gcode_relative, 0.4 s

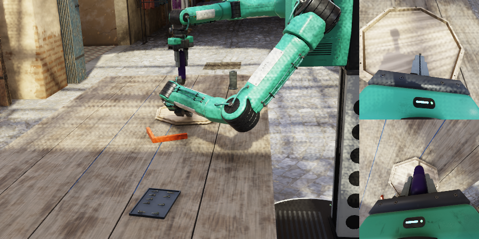R 598 -226 196, 0 1 -100, -71 -70 -1, 33. L 543 -22 23, -20 -74 -64, -96 26 0, 2. Base. Camera 268 1773 589, 17 -94 -31, -99 -16 -5

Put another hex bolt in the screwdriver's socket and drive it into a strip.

T1 G91 G1 X-9.0 Y33.6 Z60.8 A0.1 B0.0 C0.0 S23.4
T2 G91 G1 X-0.9 Y0.4 Z3.1 A-0.3 B0.0 C-0.1 S0.1
